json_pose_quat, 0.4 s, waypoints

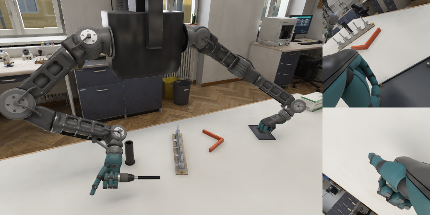R 392 -291 123, 96 -23 17, 13 -20 -97, 0, tips 65 96 80, 22 33 65, 5 31 59, -12 31 63. L 277 586 26, -5 -13 -99, 31 94 -14, 0, tips 18 -39 106, 19 -53 108, 7 -43 67, -10 -41 60. Base. Camera 903 -335 685, -80 37 -46, 42 91 1
{"right": {"position": [0.392, -0.291, 0.123], "rotation": [0.421, -0.438, 0.471, -0.640], "gripper": 0.000, "thumb": [0.065, 0.096, 0.080], "index": [0.022, 0.033, 0.065], "middle": [0.005, 0.031, 0.059], "ring": [-0.012, 0.031, 0.063]}, "left": {"position": [0.277, 0.586, 0.026], "rotation": [0.013, -0.158, -0.985, 0.068], "gripper": 0.000, "thumb": [0.018, -0.039, 0.106], "index": [0.019, -0.053, 0.108], "middle": [0.007, -0.043, 0.067], "ring": [-0.010, -0.041, 0.060]}, "base": [0.000, 0.000, 0.000]}

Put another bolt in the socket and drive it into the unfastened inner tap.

{"right": {"thumb": [0.063, 0.096, 0.080], "index": [0.022, 0.036, 0.062], "middle": [0.005, 0.035, 0.057], "ring": [-0.012, 0.034, 0.057]}, "left": {"position": [0.279, 0.582, 0.027], "thumb": [0.018, -0.041, 0.104], "index": [0.019, -0.052, 0.107], "middle": [0.007, -0.044, 0.067], "ring": [-0.010, -0.042, 0.059]}, "base": [-0.001, 0.000, 0.000]}
